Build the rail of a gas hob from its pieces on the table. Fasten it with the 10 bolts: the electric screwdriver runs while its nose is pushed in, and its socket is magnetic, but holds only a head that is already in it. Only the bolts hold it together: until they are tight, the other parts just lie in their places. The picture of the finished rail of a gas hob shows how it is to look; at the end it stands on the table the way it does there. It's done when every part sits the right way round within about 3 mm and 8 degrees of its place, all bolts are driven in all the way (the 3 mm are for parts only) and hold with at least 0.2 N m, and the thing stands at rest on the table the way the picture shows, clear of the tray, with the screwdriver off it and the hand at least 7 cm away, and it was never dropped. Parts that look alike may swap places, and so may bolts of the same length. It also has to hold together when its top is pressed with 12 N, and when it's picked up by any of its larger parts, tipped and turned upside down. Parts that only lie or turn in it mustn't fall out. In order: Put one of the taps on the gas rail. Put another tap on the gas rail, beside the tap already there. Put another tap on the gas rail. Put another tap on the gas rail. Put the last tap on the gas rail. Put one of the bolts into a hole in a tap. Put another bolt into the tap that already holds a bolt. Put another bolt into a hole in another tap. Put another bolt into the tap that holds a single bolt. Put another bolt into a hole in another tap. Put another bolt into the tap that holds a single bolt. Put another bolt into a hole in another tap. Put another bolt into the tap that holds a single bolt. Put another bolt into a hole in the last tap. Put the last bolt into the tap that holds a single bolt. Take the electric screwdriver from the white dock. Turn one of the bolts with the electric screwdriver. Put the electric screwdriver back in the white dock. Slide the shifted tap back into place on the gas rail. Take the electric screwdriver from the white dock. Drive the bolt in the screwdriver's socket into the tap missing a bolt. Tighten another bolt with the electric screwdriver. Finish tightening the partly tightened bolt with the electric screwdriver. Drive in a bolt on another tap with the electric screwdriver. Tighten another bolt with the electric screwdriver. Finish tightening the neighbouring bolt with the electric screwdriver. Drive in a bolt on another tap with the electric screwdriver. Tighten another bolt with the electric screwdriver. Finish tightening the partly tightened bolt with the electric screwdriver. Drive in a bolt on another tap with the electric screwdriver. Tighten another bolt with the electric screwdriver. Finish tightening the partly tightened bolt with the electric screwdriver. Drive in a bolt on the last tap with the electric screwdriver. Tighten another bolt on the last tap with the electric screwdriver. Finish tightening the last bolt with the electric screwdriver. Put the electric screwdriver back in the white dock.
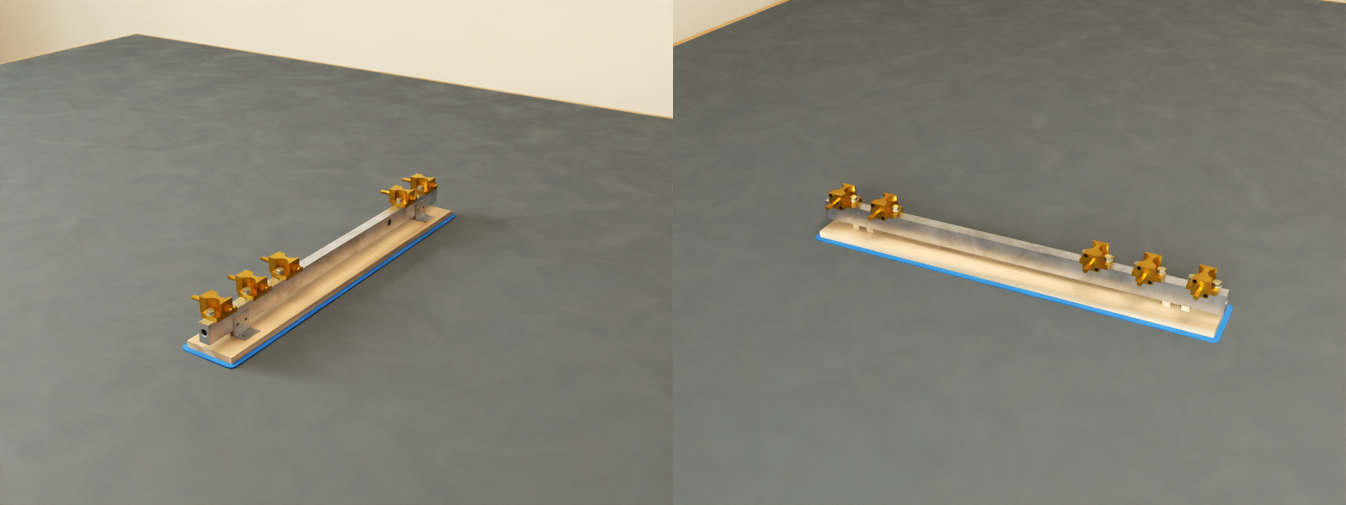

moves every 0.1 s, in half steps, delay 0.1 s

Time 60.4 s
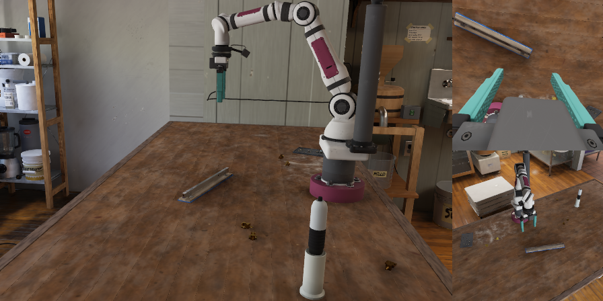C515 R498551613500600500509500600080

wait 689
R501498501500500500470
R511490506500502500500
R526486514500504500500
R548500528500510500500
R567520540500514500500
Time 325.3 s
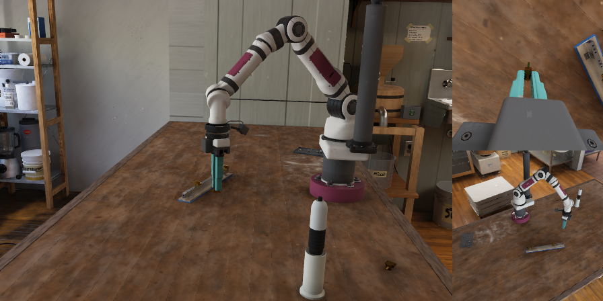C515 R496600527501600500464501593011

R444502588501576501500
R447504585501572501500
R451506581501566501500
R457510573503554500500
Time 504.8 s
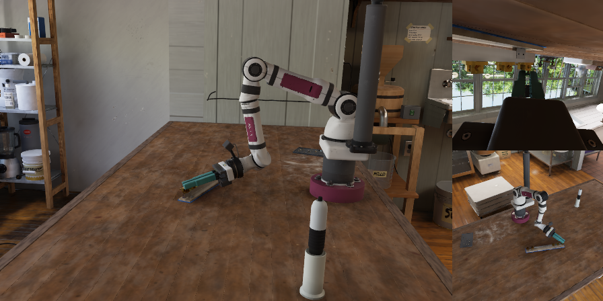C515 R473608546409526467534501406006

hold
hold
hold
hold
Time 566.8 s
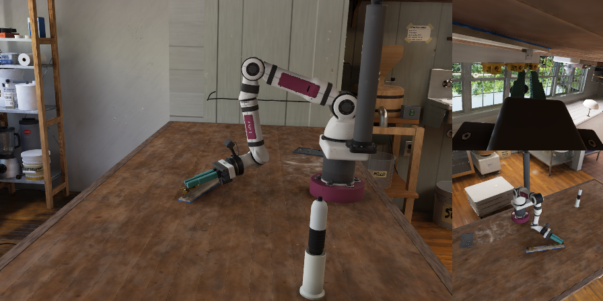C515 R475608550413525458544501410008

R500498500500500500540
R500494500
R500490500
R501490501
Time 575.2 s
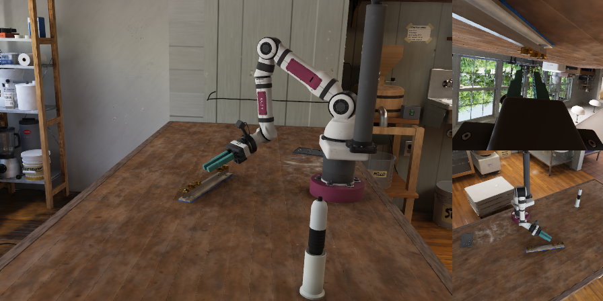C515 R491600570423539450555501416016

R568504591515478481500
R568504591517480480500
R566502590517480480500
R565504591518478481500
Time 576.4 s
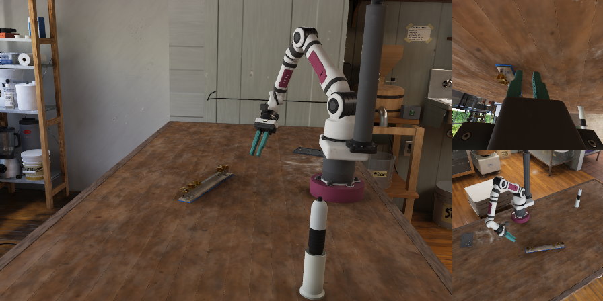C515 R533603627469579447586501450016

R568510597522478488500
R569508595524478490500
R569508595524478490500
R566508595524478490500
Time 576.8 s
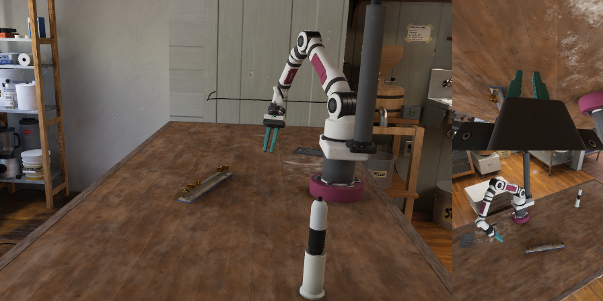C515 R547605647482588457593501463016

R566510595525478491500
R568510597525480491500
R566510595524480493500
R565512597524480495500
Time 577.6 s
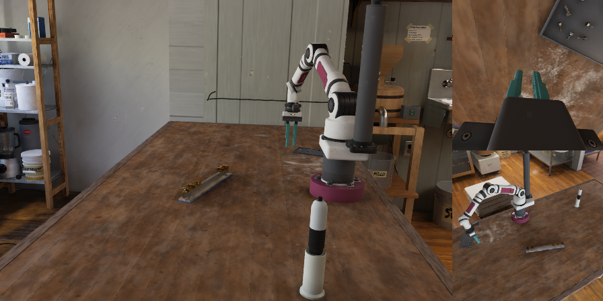C515 R575609686499599484600500491016

R558518590520486500500
R549518576517488500500
R540516565513490498500
R529514551510494498500
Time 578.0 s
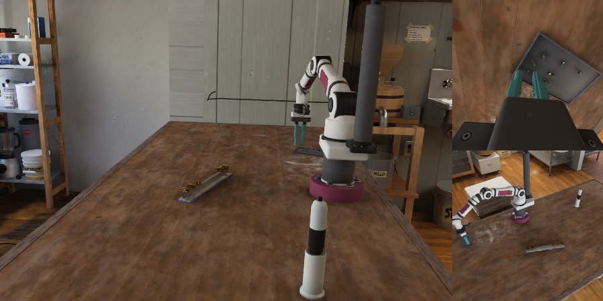C515 R587612704500600496600500502016

R522516535
R513514521
hold
R501502504
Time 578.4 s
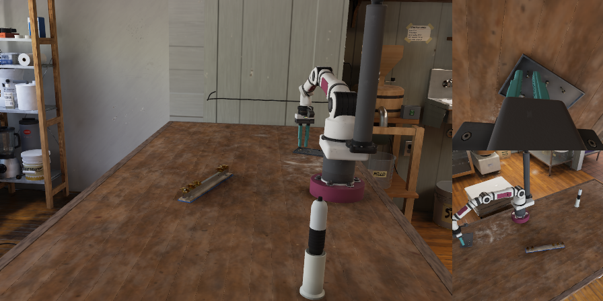C515 R592615711501600500600499505016

hold
hold
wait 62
R500502500500500500493
R500508500
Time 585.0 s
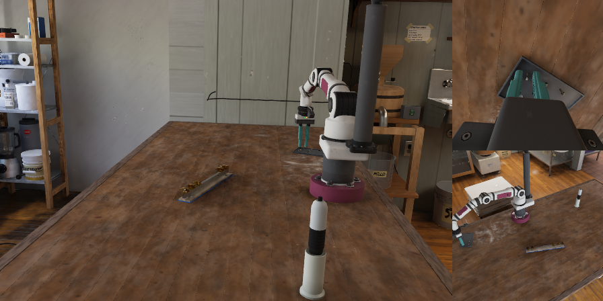C515 R592615712501600500600499505016

R500512500
R499512501
R500508503
R500506503
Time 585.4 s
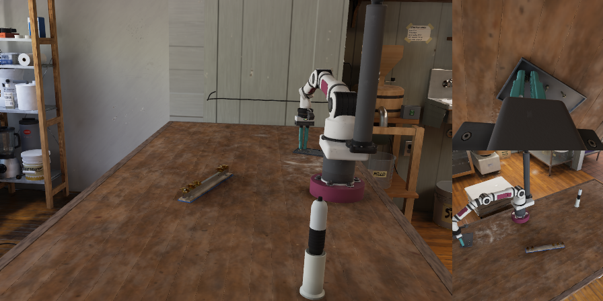C515 R592617712501600500600499505008

hold
hold
R500500500500500500491
hold
hold
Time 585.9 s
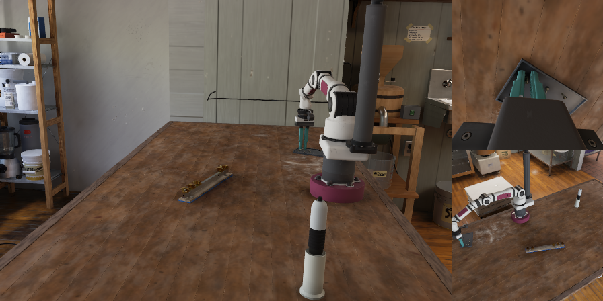C515 R592618712501600500600499505008

hold
hold
hold
hold
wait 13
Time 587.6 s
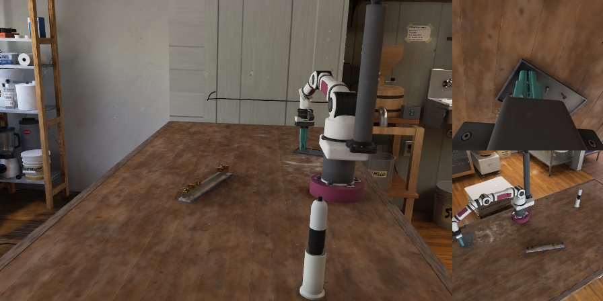C515 R592618712501600500600499505002

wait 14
R504498496
R513492490
R515494490
R513502493
R507506496
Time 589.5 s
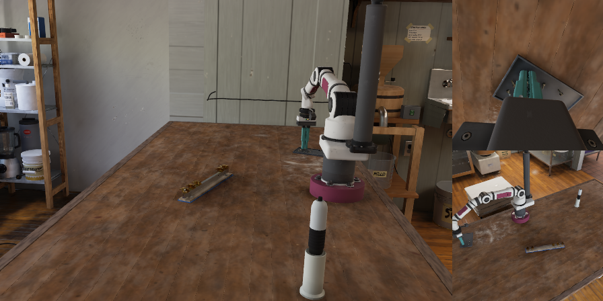C515 R594617711501600501600499505002

hold
hold
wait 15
R500500500500500500515
R500500500500500500510
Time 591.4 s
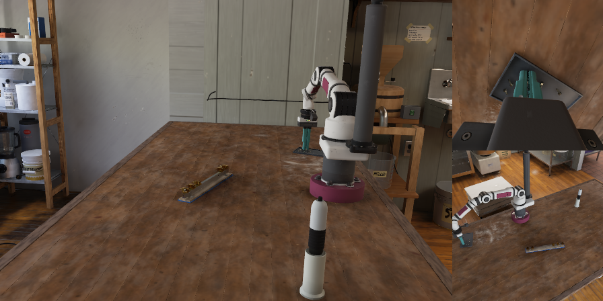C515 R595618710501600500600499505002

hold
hold
hold
R500498494
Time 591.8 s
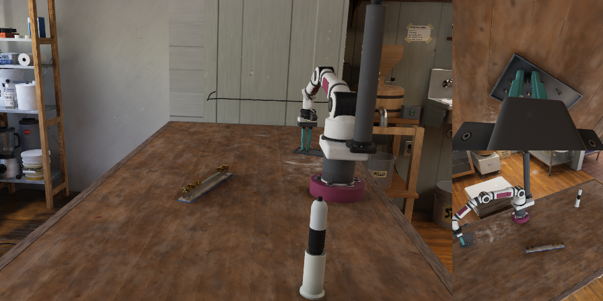C515 R595618710501600500600499505012

R500496489503500500500
R500498486
R500500483503500500500
R500500483503500500500
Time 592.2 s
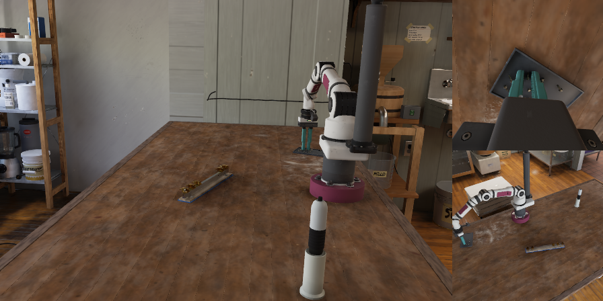C515 R595617708501600502600499505012

R501500487503500500500
R501502493
R500504497
hold
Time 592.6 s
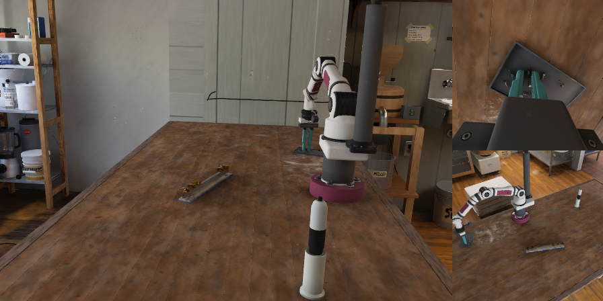C515 R595618706501600504600499505012

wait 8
R500502500500500500495
hold
hold
hold
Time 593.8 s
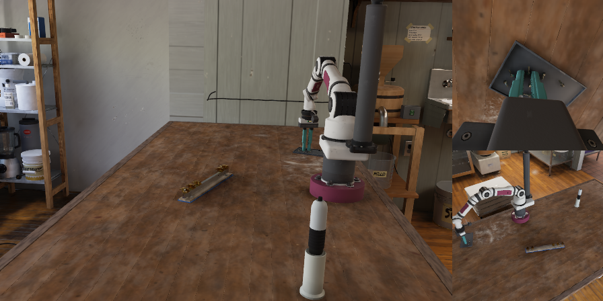C515 R595618706501600504600499505007

hold
hold
R500502500500500500497
hold
hold
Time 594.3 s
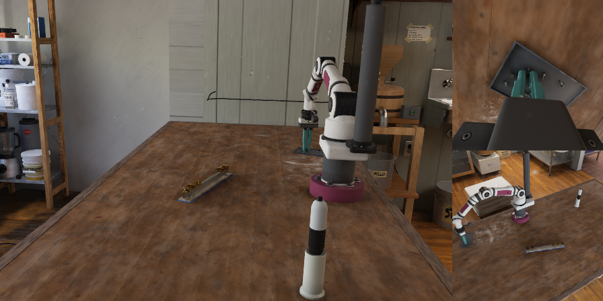C515 R595618706501600504600499505006

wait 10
R500500500
R500496500
R500492500
R500488500
R491480489499502501500
R481470476496502501500
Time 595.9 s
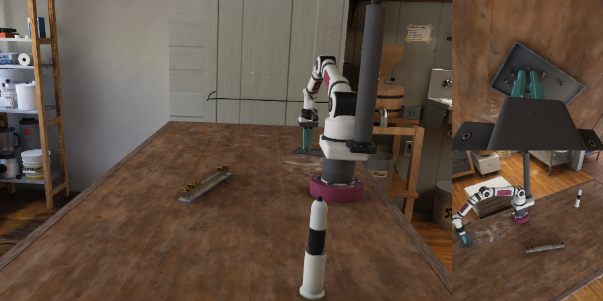C515 R595616706501600504600499505006

R463466452492506500500
R444470429484514499500
R435476412477518500500
R434482405476520502500
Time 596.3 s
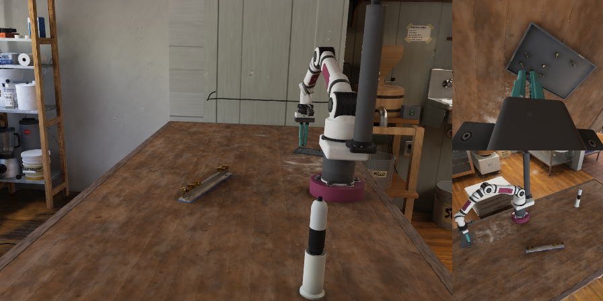C515 R587610696501600498600499499006

R434484402475522503500
R435486400473522505500
R434488399472522506500
R432492400472522506500
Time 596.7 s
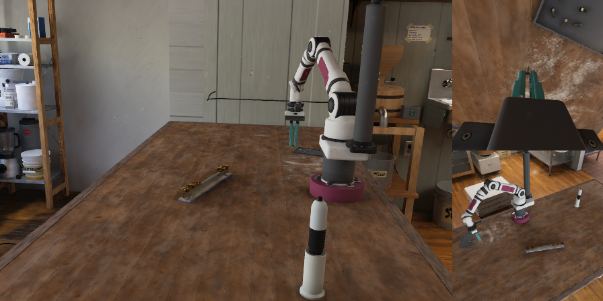C515 R574607677498598482599500485006

R430492403470522507500
R427492403472522509500
R428490405473522510500
R432490406473524510500
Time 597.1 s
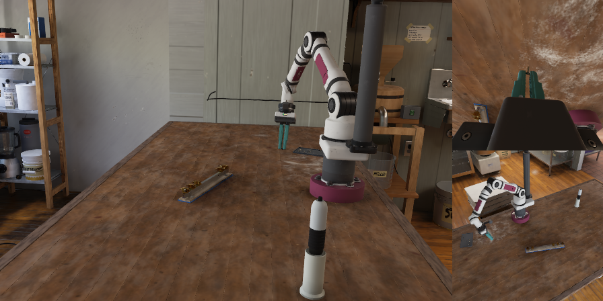C515 R559605657489593466595500470006

R431490407472524512500
R427492406473524513500
R425494408475524514500
R425494408476524516500
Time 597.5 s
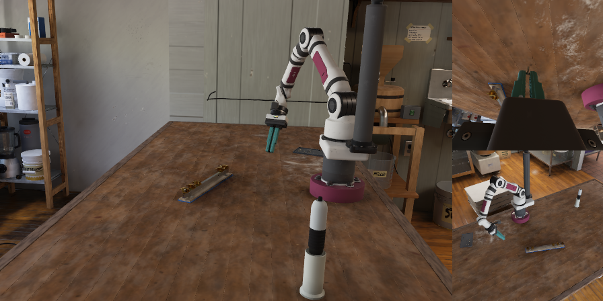C515 R545603637476585453589499454006

R427496409475524517500
R425496410476522519500
R425494410478522517500
R427492409479524519500
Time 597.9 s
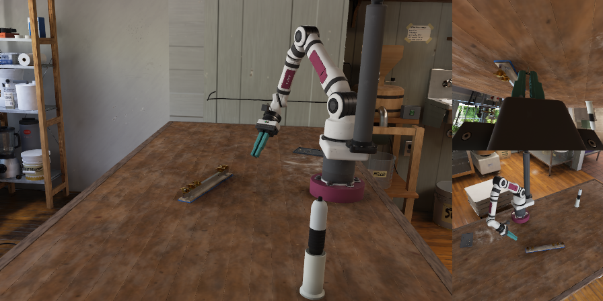C515 R529603618459573445580500441006

R428492410479524519500
R428494410480524520500
R428496413480522520500
R430496415482522521500
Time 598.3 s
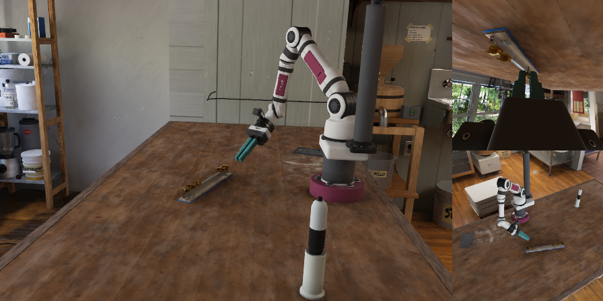C515 R514602599442559444570500428006

R430496415482522521500
R430498415485522521500
R431500413486522520500
R433502415488520521500
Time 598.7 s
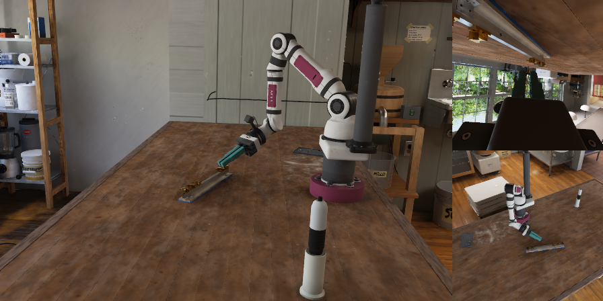C515 R498601581426543448558500418006

R435504420489518520500
R441506426492516517500
R450506434493514513500
R457510444496510510500
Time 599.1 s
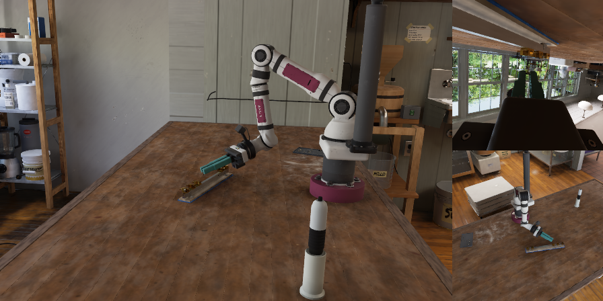C515 R485602564416530455547500412006

R468514458497506506500
R478514473497502503500
R490510487
hold
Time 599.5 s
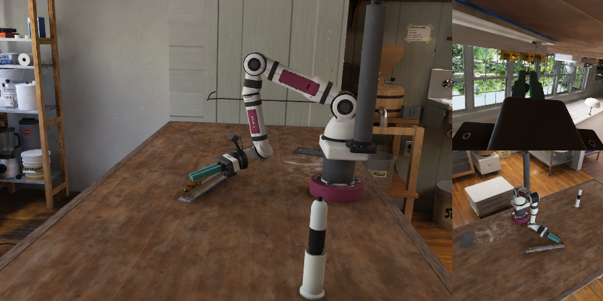C515 R478604555412525459543500410006

R499502499
hold
R500500500
hold
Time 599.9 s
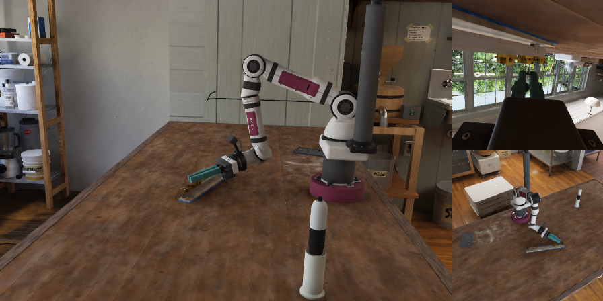C515 R477605554412524458543500410006

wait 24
R500502500
R500508500
R499512501
R500512503499498501500
R501510501
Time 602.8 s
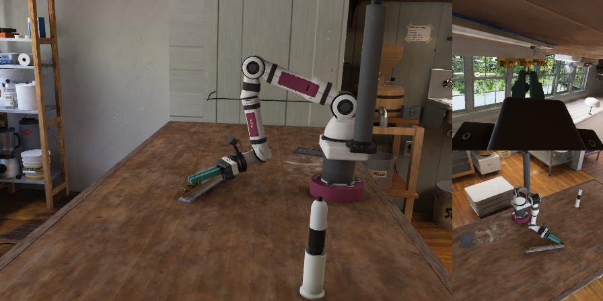C515 R477607554412524458543500410006

R501506499499500499500
R500504500
hold
hold
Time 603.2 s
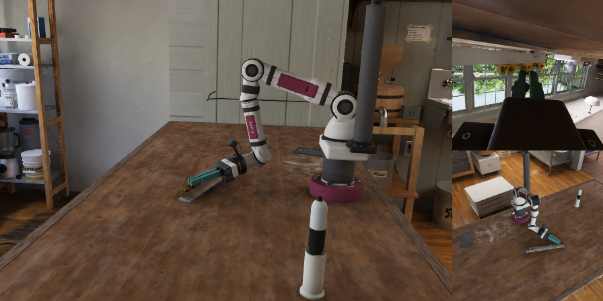C515 R477608555413524458543499410006

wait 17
R500500500499500499500
R500500500497500497500
hold
hold
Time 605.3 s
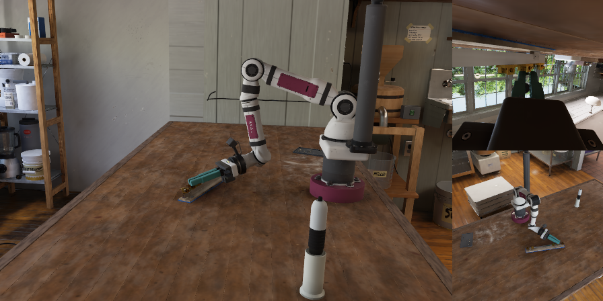C515 R477608555413525457543497410006

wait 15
R500500500500500500503
hold
hold
hold
hold
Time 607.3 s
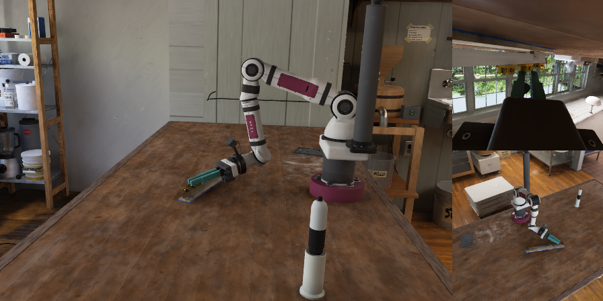C515 R477608555413525458543497410008

hold
hold
hold
hold
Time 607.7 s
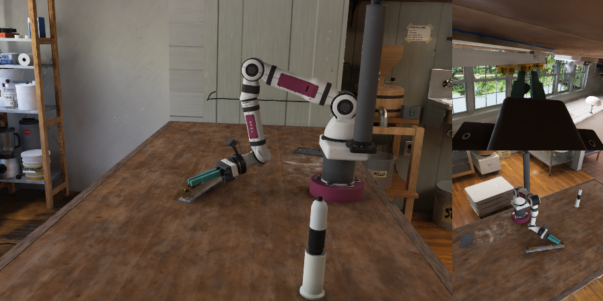C515 R477608555413525458543497410008

hold
hold
hold
hold
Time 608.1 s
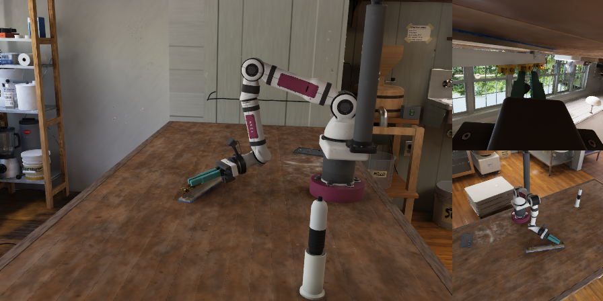C515 R477608555413525458543497410008

hold
hold
R500498500500500500540
R500494500
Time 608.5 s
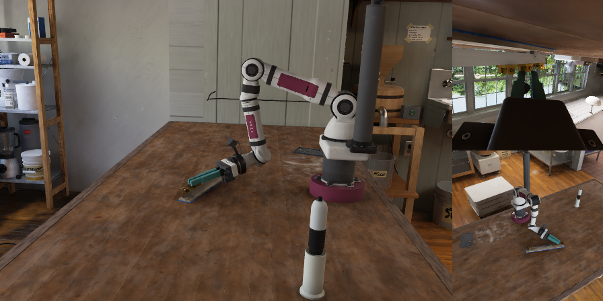C515 R477608555413525457543497410008

R500492500
R500490500
R500490500
R501492499
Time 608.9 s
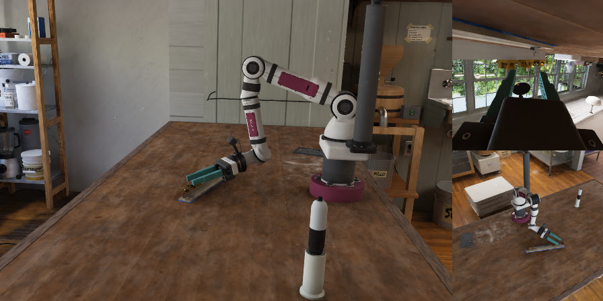C515 R477606555413525458543497410045

hold
hold
hold
hold
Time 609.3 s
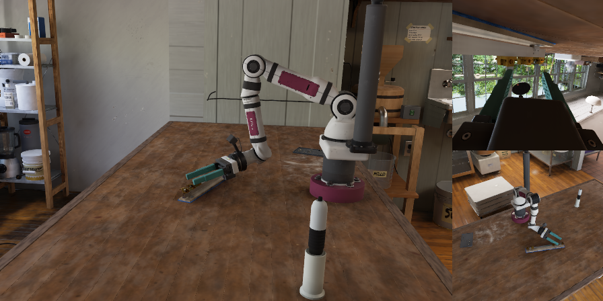C515 R478606554413525458543497410048

hold
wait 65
R501498504500498500468
R513488515
R524480532503496497500
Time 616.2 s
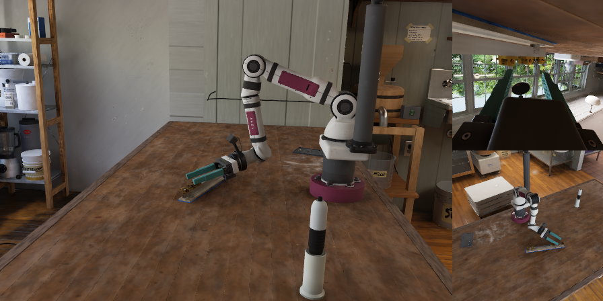C515 R478605555413525457544497410043

R537482556506490489500
R548488577510482482500
R555494590514474477500
R560498595520470474500
